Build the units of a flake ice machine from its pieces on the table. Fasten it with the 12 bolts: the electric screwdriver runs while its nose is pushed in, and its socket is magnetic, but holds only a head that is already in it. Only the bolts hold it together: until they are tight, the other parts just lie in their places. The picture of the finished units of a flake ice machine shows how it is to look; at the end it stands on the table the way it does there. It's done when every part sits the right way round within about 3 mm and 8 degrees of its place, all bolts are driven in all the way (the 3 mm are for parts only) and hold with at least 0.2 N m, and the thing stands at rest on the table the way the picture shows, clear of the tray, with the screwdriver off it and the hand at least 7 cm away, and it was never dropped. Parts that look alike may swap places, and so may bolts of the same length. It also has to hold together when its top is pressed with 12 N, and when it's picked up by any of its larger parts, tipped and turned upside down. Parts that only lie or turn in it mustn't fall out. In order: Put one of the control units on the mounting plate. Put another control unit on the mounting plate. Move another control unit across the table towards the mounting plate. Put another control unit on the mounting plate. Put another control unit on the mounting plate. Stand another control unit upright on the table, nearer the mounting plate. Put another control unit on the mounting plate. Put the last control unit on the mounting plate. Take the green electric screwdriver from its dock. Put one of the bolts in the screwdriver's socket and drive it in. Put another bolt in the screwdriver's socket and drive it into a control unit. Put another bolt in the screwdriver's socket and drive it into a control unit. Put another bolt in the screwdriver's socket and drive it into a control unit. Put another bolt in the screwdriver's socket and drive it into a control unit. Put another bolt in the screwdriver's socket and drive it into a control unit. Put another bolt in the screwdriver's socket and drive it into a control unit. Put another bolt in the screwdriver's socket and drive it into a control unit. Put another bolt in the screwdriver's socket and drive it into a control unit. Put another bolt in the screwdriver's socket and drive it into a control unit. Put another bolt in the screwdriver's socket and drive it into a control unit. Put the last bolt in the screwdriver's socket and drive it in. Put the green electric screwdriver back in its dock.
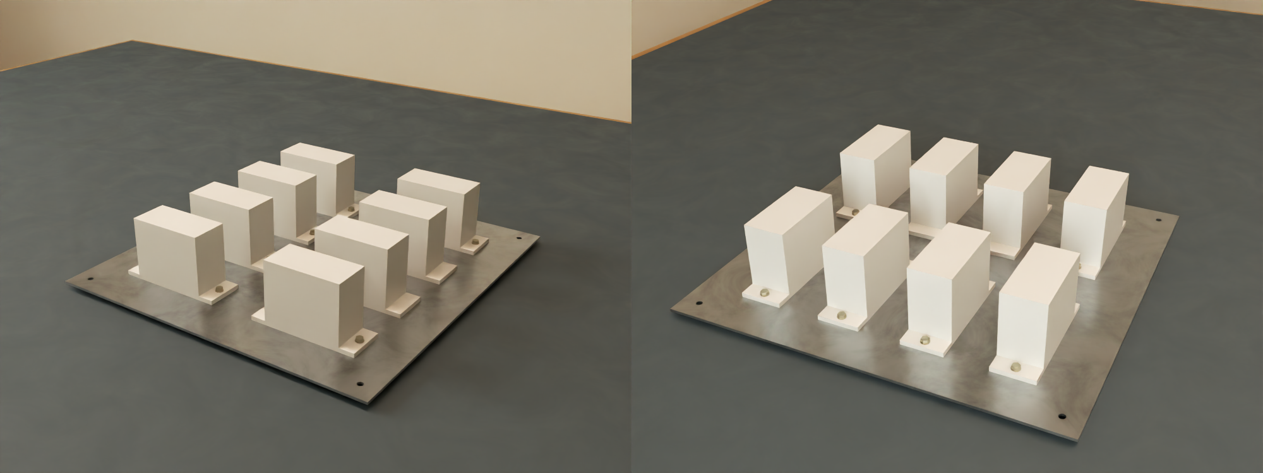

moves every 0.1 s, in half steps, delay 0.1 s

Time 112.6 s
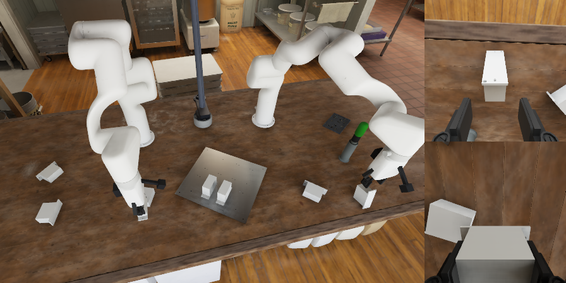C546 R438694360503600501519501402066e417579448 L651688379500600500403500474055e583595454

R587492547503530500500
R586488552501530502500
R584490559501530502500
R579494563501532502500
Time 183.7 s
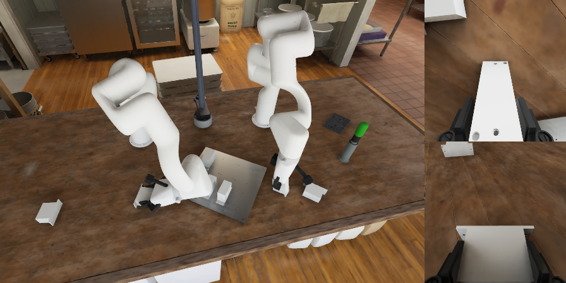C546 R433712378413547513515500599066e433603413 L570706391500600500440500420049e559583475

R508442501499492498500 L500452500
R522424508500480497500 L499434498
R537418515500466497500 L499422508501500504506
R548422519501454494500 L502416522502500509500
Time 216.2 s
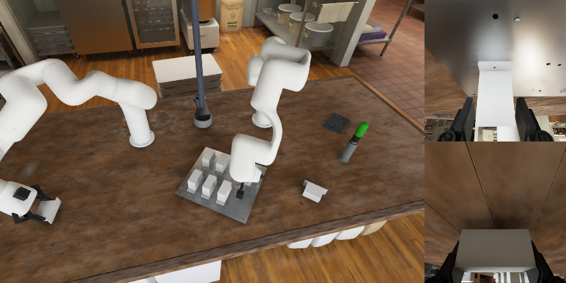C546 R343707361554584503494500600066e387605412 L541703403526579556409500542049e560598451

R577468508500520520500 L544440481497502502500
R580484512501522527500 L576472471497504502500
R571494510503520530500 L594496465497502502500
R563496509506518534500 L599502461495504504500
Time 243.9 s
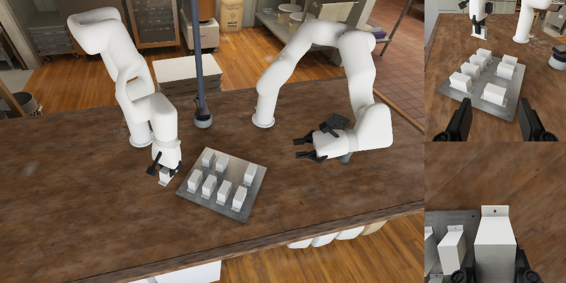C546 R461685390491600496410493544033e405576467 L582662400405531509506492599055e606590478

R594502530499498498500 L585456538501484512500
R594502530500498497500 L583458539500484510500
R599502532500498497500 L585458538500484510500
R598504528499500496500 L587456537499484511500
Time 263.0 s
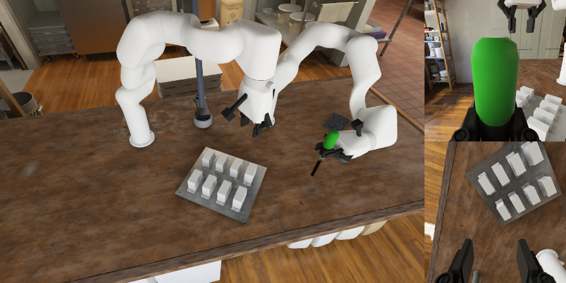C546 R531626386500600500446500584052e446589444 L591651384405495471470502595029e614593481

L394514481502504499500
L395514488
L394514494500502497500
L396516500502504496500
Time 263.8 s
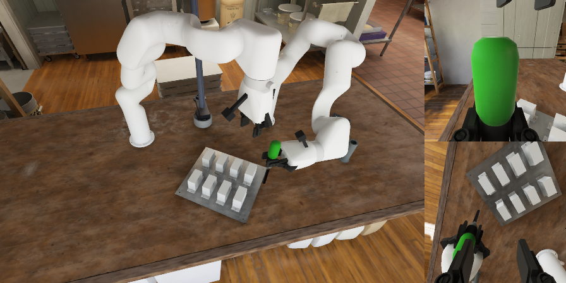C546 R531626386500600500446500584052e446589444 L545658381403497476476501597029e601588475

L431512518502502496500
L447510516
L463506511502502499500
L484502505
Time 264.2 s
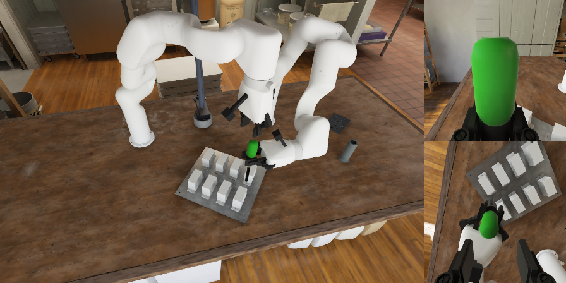C546 R531626386500600500446500584052e446589444 L530660385402500478478500598029e596586474

hold
hold
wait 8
R500506500
R502520499
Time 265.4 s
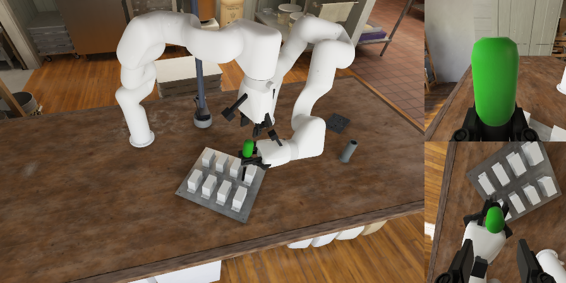C546 R531626386500600500446500584052e446589444 L528661385402500479479500598029e595586474

R503536500
R501554502
R500562503500500500500
R498568501
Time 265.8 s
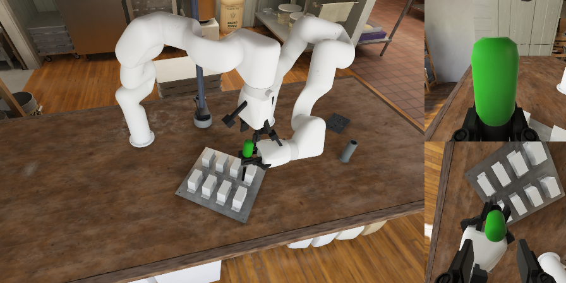C546 R531633386500600500446500584052e445588445 L528661385402500479479500598029e595586474

R498564504
R498554501
R500544500
R500534500
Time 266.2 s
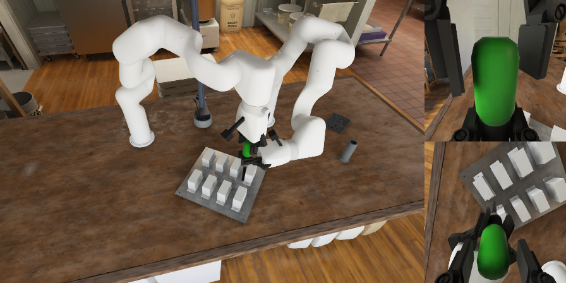C546 R531647386500600500446499584052e443586447 L528661385402500479479500598029e595586474

R500524500
R500512500
hold
hold
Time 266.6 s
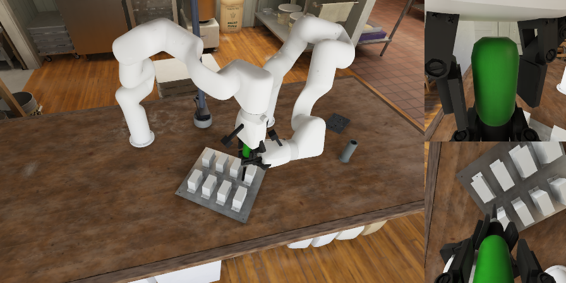C546 R531653386500600500446499584052e443586447 L528661385402500479479500598029e595586474

R500498500500500500460
R500500500500500500460
R502500499500500500460
hold
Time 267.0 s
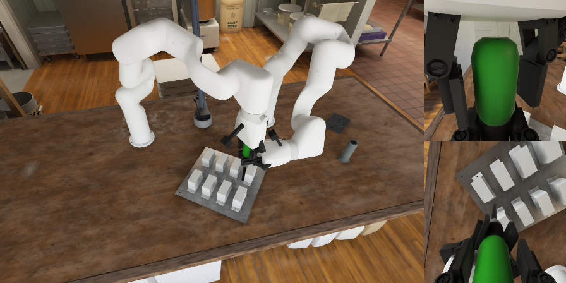C546 R531653386500600500446500584051e443586447 L528661385402500479479500598029e595586474

R500500500500500500460
R498500501500500500465
L500500500
hold
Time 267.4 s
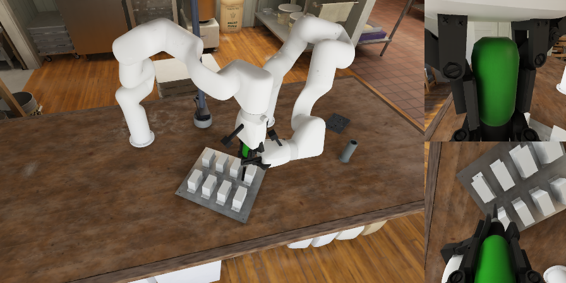C546 R531653386500600500446500584035e443586447 L528661386402500479479500598029e595586474

hold
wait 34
L502500499500498500526
hold
hold
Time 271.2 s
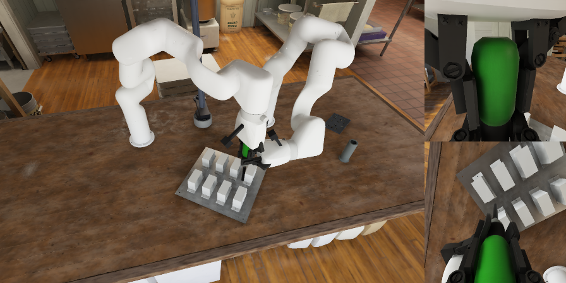C546 R531653386500600500446500584035e443586447 L528661386402500479479500598030e595586474

hold
hold
hold
L507500502
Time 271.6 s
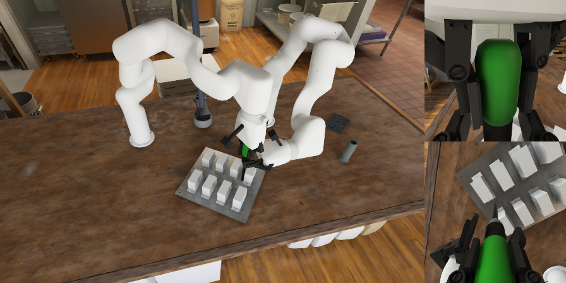C546 R531653386500600500446499584035e443586447 L528661385402500478478500598055e595586474

L526500505
L555498508
L577498514
L586502522505500496460
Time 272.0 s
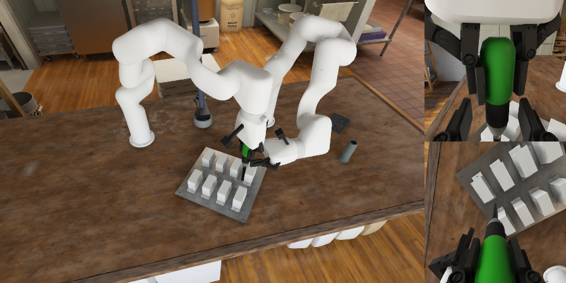C546 R531653386500600500446500584035e443586447 L536661387402500478478500598055e596585476

L591508536513498490460
L586514549519496482460
L579522560527496476460
L573526565532494473468
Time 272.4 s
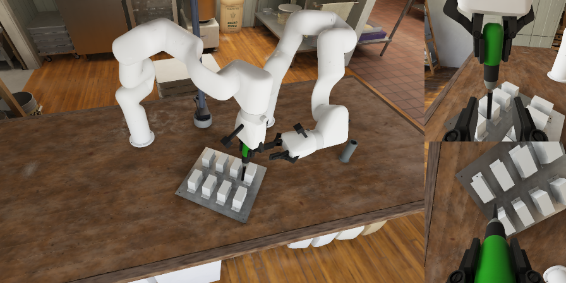C546 R531653386500600500446499584035e443586447 L555663396404512476474492596037e593582483

L575528568535492470500
L577528567535490470500
L579528566535488470500
L577528564534488471500
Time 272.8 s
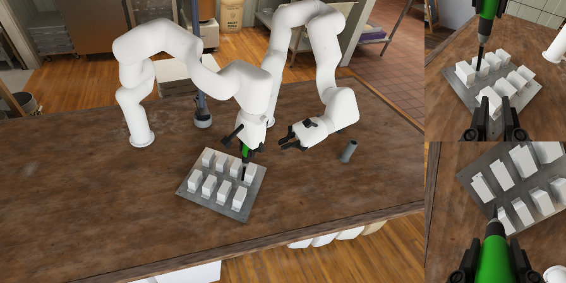C546 R531653386500600500446499584035e443586447 L571669410411538475464474589015e580577491

L580526567534486471500
L577526570534486471500
L577526570531484471500e455500510
L577526570529484472500
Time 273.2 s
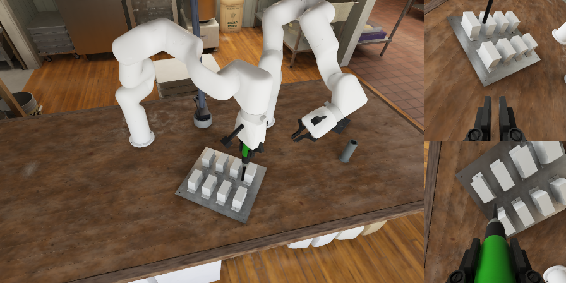C546 R531653386500600500446500584035e443586447 L588674425424561478448463577009e571576496

L577526570529482472500
L575526568528480474500
L577528567528480474500
L579528566526480475500
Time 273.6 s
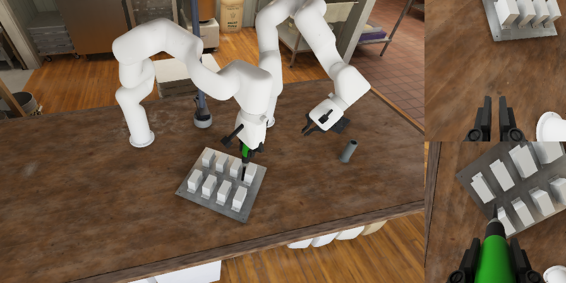C546 R531653386500600500446500584035e443586447 L604680440440578482430460559009e563577498

L580526567524478476500e489502493
L580524567523478474500
L579522566522478476500
L580524567522476476500
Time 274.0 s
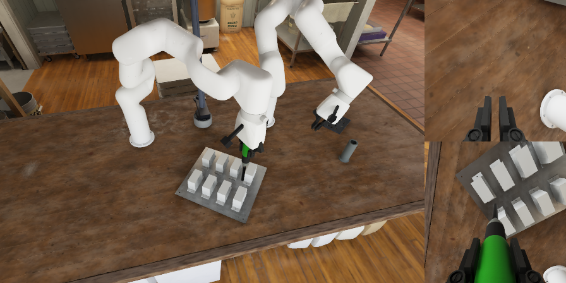C546 R531653386500600500446500584035e443586447 L621686455457590488415465540009e562577497

L578524568519478475500
L580524570517478477500
L574524566516476478500
L574524566516476478500
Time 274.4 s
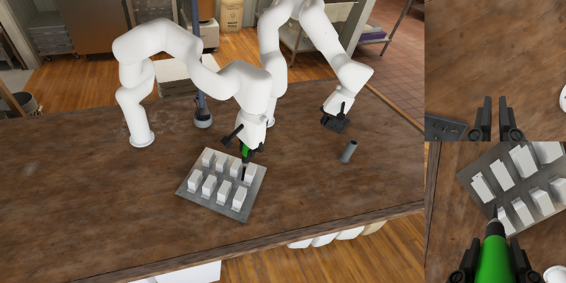C546 R531653386500600500446500584035e443586447 L638691470473596495405475520009e565577496

L577522564514478479500
L580522564511478479500
L576520562510478480500
L568518556508480481500
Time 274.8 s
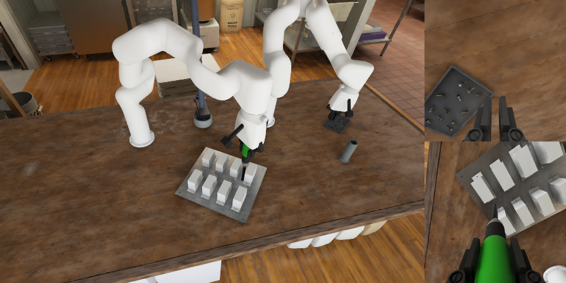C546 R531653386500600500446500584035e443586447 L654696484488599500401488501009e573576498

L561518549508482484500
L547522537506488488500
L528524524504492492500
L512522509504496495500
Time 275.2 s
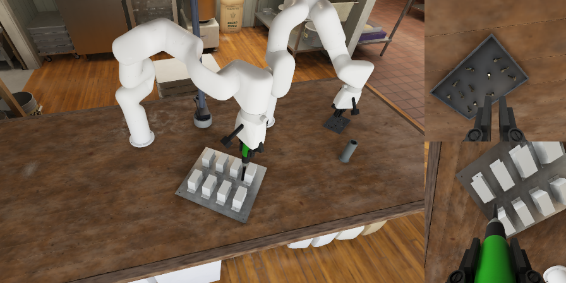C546 R531653386500600500446500584035e443586447 L666700494497600504401497489009e582577501

L505512504
hold
hold
hold
hold
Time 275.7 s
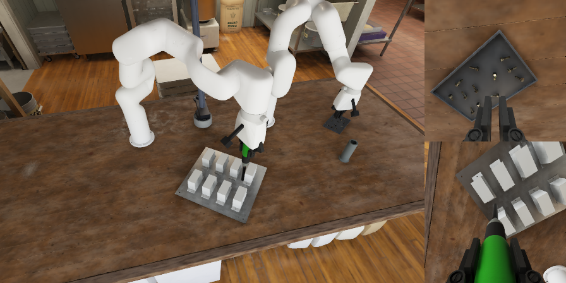C546 R531653386500600500446500584035e443586447 L667702495499600505401499488009e585577501

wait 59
L500508500
L500518500
L498528501500502500500
L501532502
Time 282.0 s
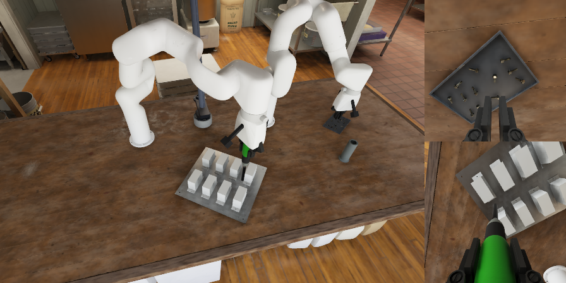C546 R531653386500600500446500584035e443586447 L667704495499600505401499488009e587578502

L502532499
L500528497
L500522497
L498518501e515506513
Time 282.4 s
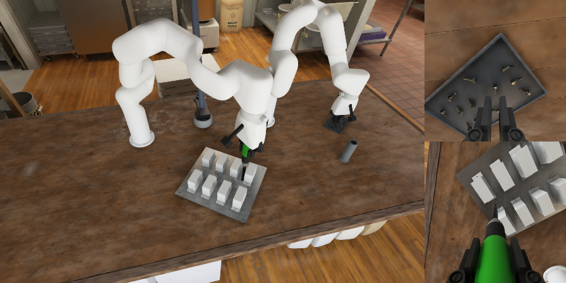C546 R531653386500600500446500584035e443586447 L667710495499600505401499489009e593579503

L500510500
L500506500
hold
L501504502
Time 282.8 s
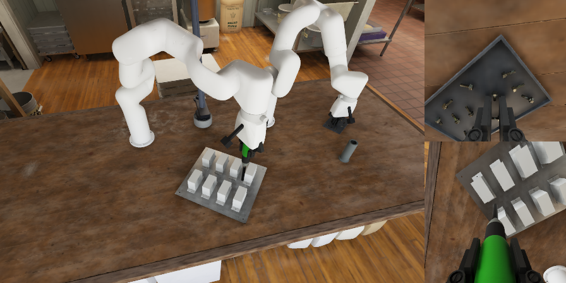C546 R531653386500600500446500584035e443586447 L667713494499600506401499489009e595580505

hold
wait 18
L500502500500500500495
hold
hold
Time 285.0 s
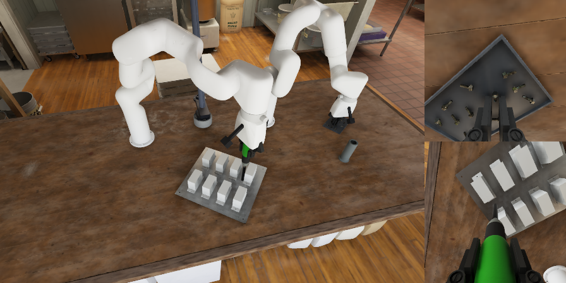C546 R531653386500600500446500584035e443586447 L667713495499600505401499489009e595580505

hold
L500496500
hold
L500502500
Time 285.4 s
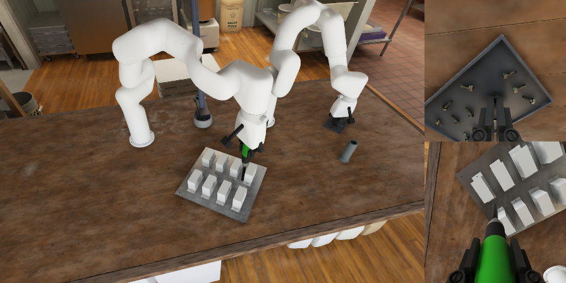C546 R531653386500600500446500584035e443586447 L667713495499600505401499489002e595580505

hold
hold
L500502500
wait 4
L500500500
L499482498
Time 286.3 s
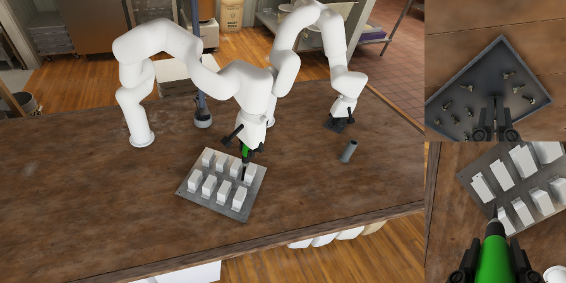C546 R531653386500600500446500584035e443586447 L667713495499600505401499489002e595580505

L494462495497502500500
L477456477484510499500
L451468457472518499500
L437478438462522499500
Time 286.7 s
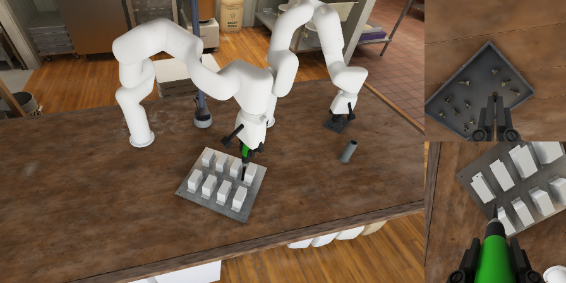C546 R531653386500600500446499584035e443586447 L663707491499600497400499494002e588578502

L430490430456526502500
L426498428454528506500
L424498425452528507500
L424494425455528507500
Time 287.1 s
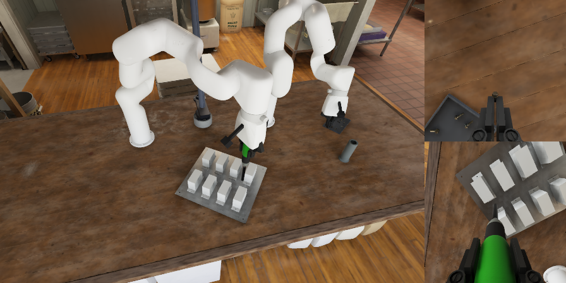C546 R531653386500600500446500584035e443586447 L648704476494594466401499514002e575576498

L425494426457528510500
L425494426460528511500
L422496429464528513500
L420496430467528516500
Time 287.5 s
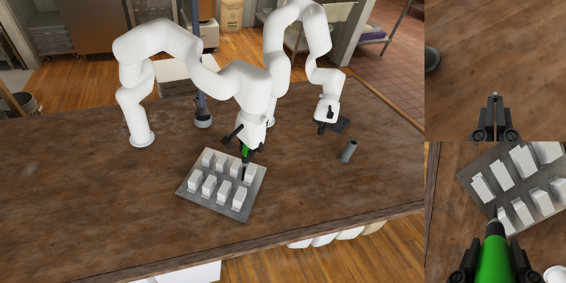C546 R531653386500600500446500584035e443586447 L632703460479579443406500534002e573576498

L419494428468530517500
L420494430471530518500
L420494430471530518500
L420496433475528517500
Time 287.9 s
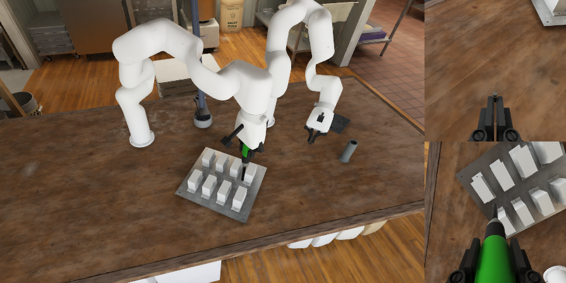C546 R531653386500600500446500584035e443586447 L615702444457562434416499554002e580577498

L419496434479528516500
L423494433484528515500
L422494432485528517500e557518486
R506494501500494500500 L422496432487528515500
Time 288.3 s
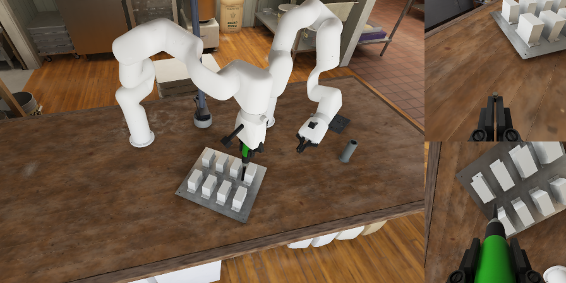C546 R531653386500600500446500584035e443586447 L598701429437546438429499571002e591579496

R511488501500486500500 L424496435487528515500
R520484502500478500500 L427494435490528513500
R522482503500472500500 L425494436491528512500
R525480503500468500500 L427494435495526509500
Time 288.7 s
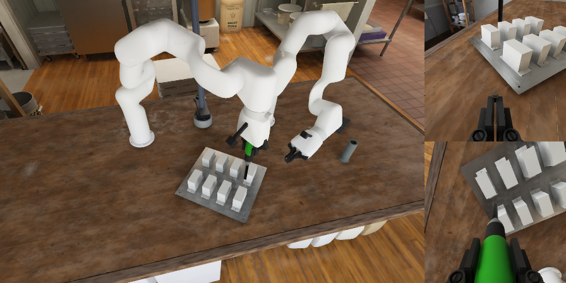C546 R534651387500600500436500577035e444587446 L581700415420534450446500584002e604585490

R527476502500466500500 L423494433496528508500
R526478505500466500500 L427494435496526505500
R526478508500466500500 L432496441498524504500
R528476506500464500500 L438496447498522504500
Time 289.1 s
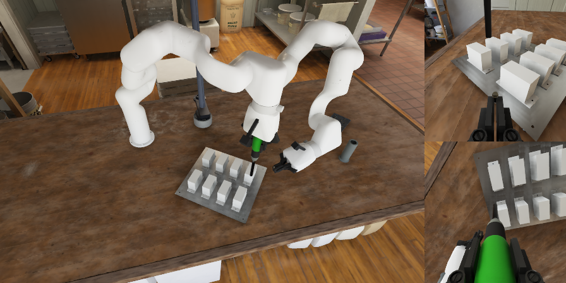C546 R539646388500600500418500558035e448590444 L565699401410527466464500593002e611592481

R526478505500466500500 L450496458498518504500
R526480505500466500500 L464498467500512503500
R526480505500466500500 L473498475500510503500
R524482504500468500500 L487500487
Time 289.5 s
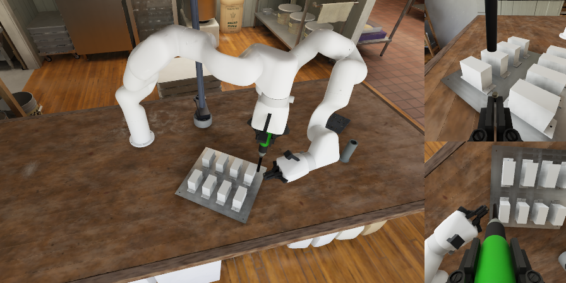C546 R545642389500600500406500534035e454595441 L555698392406524478477499597002e614598471

R525482506500470500500 L496500495
R521496504500474500500
R515514503500478500500
R510526503500488500500
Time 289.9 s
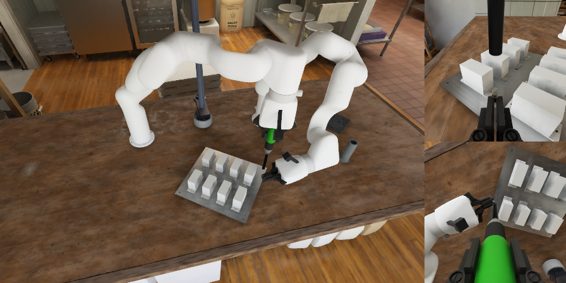C546 R550640390500600500401500513035e459602439 L554698391405524479478500598002e614599469

R505528504500496500500
R501518502
hold
hold
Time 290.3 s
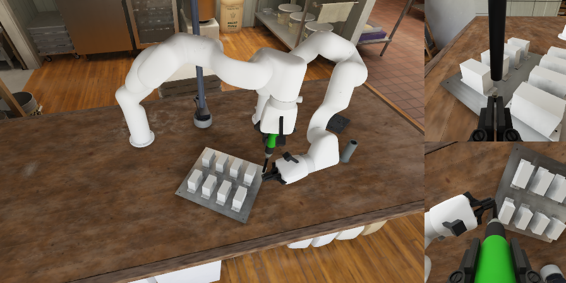C546 R551645390499600500400499509035e459601439 L554698391405524479478500598002e614599470

hold
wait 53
R500500500
R500506500
R500512500
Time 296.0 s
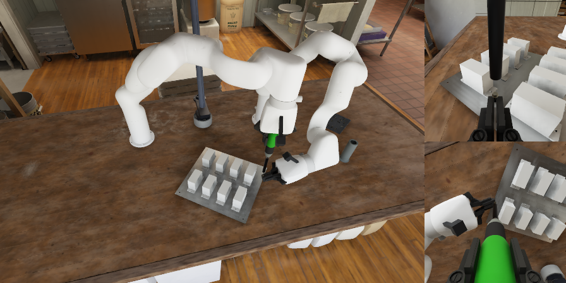C546 R551645390500600500400500509035e459601439 L554698391405524479478500598002e614599470

R500516500
R500518500
R500516500
R500512500
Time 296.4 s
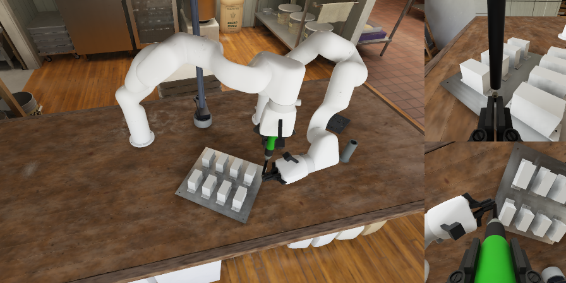C546 R551649390500600500400500509035e458600440 L554698391405524479478500598002e614599470

R502506499
R502504499
R500506497
hold
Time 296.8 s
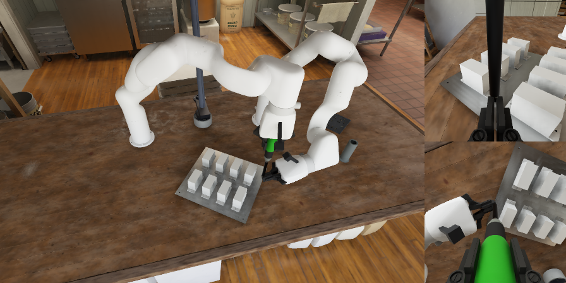C546 R551651390500600500400500509035e458600440 L554698391405524479478500598002e614599470

R500504500
R502502503
R499502506
R495502504
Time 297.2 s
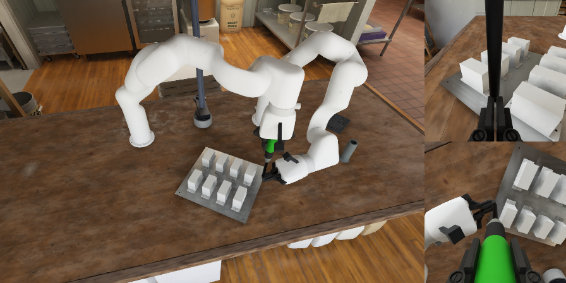C546 R551651390500600500400500510035e458600439 L554698391405524479478499598002e614599469

R494502499
R496502495500496500500
R500502497500482500500
R502502499500468500500
